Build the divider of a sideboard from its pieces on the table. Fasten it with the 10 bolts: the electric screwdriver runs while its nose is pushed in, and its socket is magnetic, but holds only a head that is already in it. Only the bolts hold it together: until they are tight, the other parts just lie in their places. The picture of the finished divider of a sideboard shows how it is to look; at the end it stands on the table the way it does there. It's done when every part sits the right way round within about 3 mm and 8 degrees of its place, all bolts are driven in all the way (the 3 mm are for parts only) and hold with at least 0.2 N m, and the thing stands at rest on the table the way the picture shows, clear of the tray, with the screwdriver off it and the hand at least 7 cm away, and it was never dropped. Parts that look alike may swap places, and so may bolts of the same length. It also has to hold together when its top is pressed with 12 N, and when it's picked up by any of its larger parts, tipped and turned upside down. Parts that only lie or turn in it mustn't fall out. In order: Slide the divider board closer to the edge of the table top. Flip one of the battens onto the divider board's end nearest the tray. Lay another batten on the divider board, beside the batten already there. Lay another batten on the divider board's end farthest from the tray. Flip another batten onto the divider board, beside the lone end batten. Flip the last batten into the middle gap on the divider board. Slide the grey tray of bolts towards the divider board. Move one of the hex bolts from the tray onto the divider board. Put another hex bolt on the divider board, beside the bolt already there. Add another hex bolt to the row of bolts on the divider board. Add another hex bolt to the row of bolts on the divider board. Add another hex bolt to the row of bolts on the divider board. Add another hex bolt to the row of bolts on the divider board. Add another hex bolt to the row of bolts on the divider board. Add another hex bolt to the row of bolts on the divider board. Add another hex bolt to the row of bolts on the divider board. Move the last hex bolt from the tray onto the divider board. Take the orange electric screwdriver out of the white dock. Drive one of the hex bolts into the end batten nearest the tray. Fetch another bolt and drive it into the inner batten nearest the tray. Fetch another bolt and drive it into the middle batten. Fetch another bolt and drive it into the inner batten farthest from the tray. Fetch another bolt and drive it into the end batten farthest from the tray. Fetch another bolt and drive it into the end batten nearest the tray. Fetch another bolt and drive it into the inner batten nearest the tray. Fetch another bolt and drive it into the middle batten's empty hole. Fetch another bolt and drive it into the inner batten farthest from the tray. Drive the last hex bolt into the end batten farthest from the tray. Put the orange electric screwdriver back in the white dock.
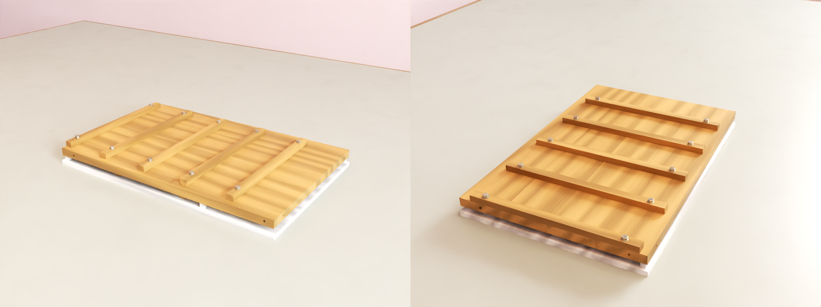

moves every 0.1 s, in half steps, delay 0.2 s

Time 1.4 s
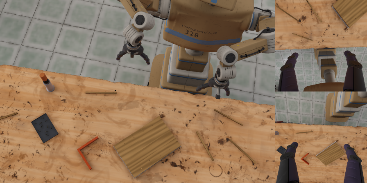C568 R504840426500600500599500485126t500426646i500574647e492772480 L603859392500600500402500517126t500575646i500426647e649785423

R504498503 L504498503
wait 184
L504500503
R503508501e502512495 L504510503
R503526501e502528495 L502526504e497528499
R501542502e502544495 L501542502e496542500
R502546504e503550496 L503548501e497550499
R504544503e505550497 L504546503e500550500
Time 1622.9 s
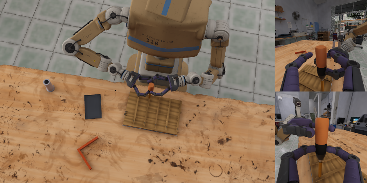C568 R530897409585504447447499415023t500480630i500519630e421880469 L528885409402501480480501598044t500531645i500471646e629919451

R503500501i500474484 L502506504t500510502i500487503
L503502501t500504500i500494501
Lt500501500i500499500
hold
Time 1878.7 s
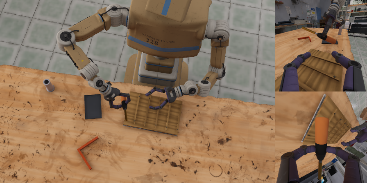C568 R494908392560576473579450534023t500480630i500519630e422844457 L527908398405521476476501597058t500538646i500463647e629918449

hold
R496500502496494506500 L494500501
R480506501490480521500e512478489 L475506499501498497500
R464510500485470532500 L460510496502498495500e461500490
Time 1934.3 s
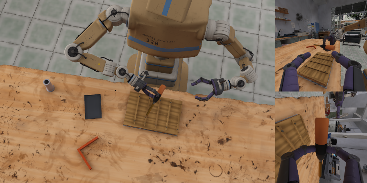C568 R540895398582526449516404477023t500480630i500519630e428869451 L586882403402501480480501598058t500538646i500463646e667905466

R545494504533516459500t500513493
R546494506533516459500
R544494507532516461500
R528494506521512476500e536534500
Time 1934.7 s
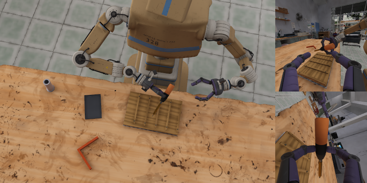C568 R550894399581514443483413453023t500480630i500519630e437882450 L586882403402501480480501598058t500538646i500463646e667905466

R510496506508504489500
R500496504501500497500
hold
hold
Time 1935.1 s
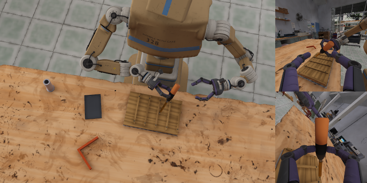C568 R557893399579509439463427442023t500480630i500519630e445890450 L586882403402501480480501598058t500538646i500463646e667905466

R502496504501502497500
R517496503514506484500
R535496503528512468500
R545496504534514461500
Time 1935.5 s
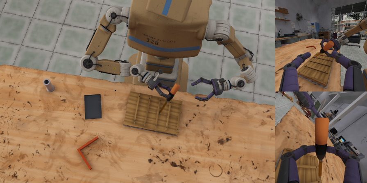C568 R557893399578508439462428442023t500480630i500519630e445891450 L586882403402501480480501598058t500538646i500463646e667905466

R546498506536514460500e569552512
R543498505536514460500
R544498507534514461500
R539496507532512466500
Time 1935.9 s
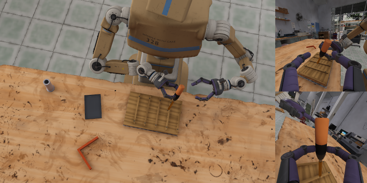C568 R566893399574503433441456432023t500480630i500519630e458902452 L586882403402501480480501598058t500538646i500463646e667905466

R533496508528510470500
R522494504520508477500
R513494504511506486500
R504496504504502496500
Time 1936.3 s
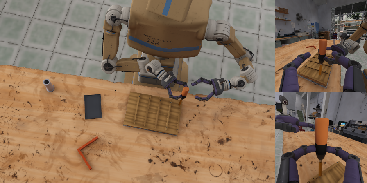C568 R574892400568501427427490432023t500480630i500519630e473910457 L586882403402501480480501598058t500538646i500463646e667905465

R500496504502500499500
R499496503
Ri500481490
hold
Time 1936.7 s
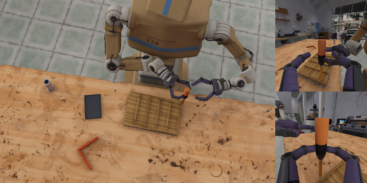C568 R576892400567501425425499433023t500480630i500519630e477912459 L586882403402501480480501598058t500538646i500463646e667905465

hold
hold
hold
hold
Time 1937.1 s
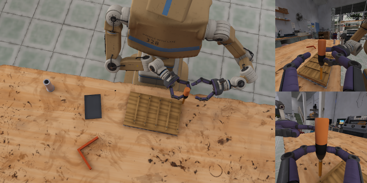C568 R576892400567501425425499433023t500480630i500519630e477912459 L586882403402501480480501598058t500538646i500463646e667905465

Ri500482490
hold
hold
hold
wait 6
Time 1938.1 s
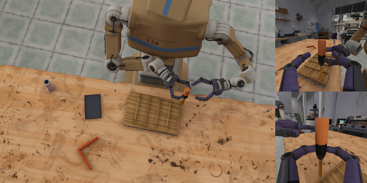C568 R576892400567501425425499433023t500480630i500519630e477912459 L586882403402501480480501598058t500538646i500463646e667905465

hold
hold
hold
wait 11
R498498501 L494498501
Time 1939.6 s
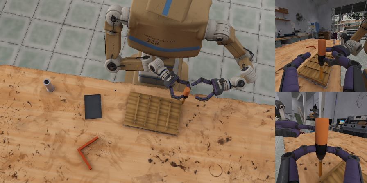C568 R576892400567501425425499433023t500480630i500519630e477912459 L586882403402501480480501598058t500538646i500463646e667905465

R498500501503500501500e497494490 L487500497t500499500i500501500
R496502500505500502500 L479500495t500497500i500504500
R495504498506500504500 L471502492t500493499i500510499
R496504497505500502500 L464500491t500488498i500517497
R497504499504500503500 L465500493t500501501i500499501
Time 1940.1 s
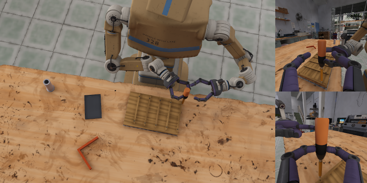C568 R576893400567503426426500433023t500480630i500519630e476911458 L584883402402501480480501598057t500537646i500464646e666906464

L471502497t500505501
R499500503 L476502497
R499498503 L482500500
L490498503i500498500
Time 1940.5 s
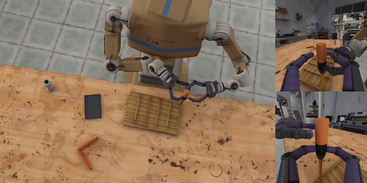C568 R576895399567507426425500433023t500480630i500519630e476911457 L577884400402500481481501598047t500533646i500470646e662908460

hold
hold
hold
hold
hold
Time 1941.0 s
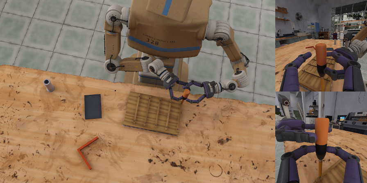C568 R576895399567507426425500433023t500480630i500519630e476911457 L575884400402500480480501598054t500536646i500465647e661909459

hold
hold
hold
hold
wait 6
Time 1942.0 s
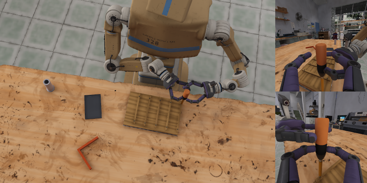C568 R576895399567507426425500433023t500480630i500519630e476911457 L575884400402501480480501598054t500536646i500465647e661909459

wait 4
L496498502
hold
hold
L499496503
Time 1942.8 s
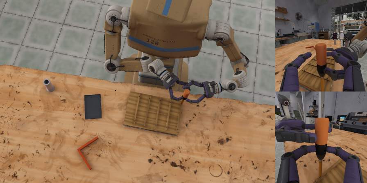C568 R576895399567507426425500433023t500480630i500519630e476911457 L574884399402501480480501598054t500536646i500465647e661909459

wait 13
Rt500515491i500478487
Rt500516490i500476485
R502498504t500518489i500475484
R502500504
R502500504
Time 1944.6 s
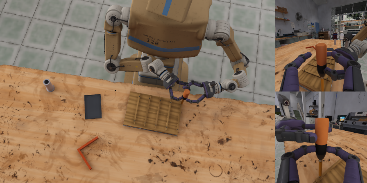C568 R576895399567507426425500433023t500480630i500519630e476911457 L574884399402501480480501598054t500536646i500465647e661909459

hold
R499498503
hold
hold
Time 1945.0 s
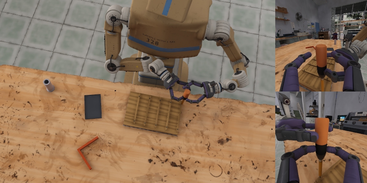C568 R577896399567507426425500433023t500480630i500519630e477911458 L574884399402501480480501598054t500536646i500465647e661909459

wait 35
R499494503
R499492503
hold
R497494504
R496494504
R494496505
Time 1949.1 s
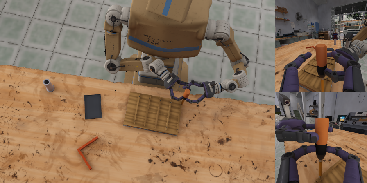C568 R577895399567507426425500433023t500480630i500519630e477911458 L574884399402501480480501598054t500536646i500465647e661909459

hold
R496498502
R498500501
hold
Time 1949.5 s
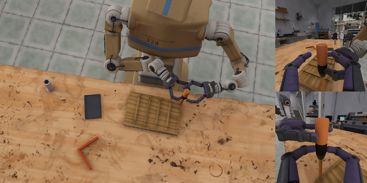C568 R576895399566507426425500433023t500480630i500519630e476911458 L574884400402501480480501598054t500536646i500465647e661909459

R499500503
hold
hold
hold
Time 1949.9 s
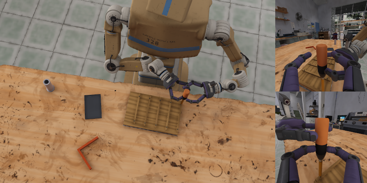C568 R576896399567507426425500433023t500480630i500519630e476911458 L574884399402501480480501598054t500536646i500465647e661909459

hold
hold
hold
hold
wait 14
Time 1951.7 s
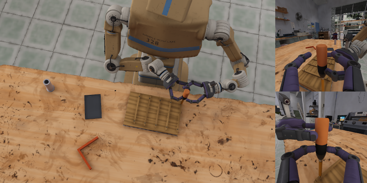C568 R576896399567507426425500433023t500480630i500519630e476911458 L574884400402501480480501598054t500536646i500465647e661909459

hold
hold
hold
hold
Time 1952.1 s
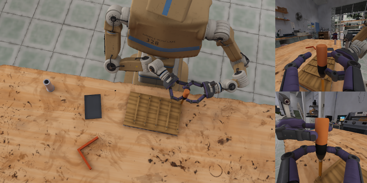C568 R576896399567507426425500433023t500480630i500519630e476911458 L574884400402501480480501598054t500536646i500465647e661909459

hold
hold
hold
hold
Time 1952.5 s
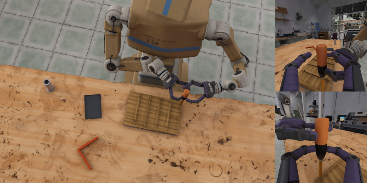C568 R576896399567507426425500433023t500480630i500519630e476911458 L574884399402501480480501598054t500536646i500465647e661909459

hold
hold
hold
hold
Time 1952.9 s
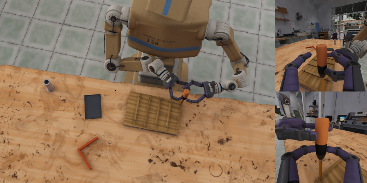C568 R576896399567507426425500433023t500480630i500519630e476911458 L574884400402501480480501598054t500536646i500465647e661909459

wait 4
R497494504
R497492504
hold
hold
R499494503
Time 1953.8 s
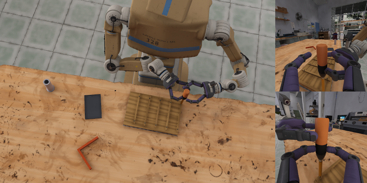C568 R576895399566507426425500433023t500480630i500519630e476911458 L574884399402501480480501598054t500536646i500465647e661909459

hold
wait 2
R499498503
R499500503
R499500503
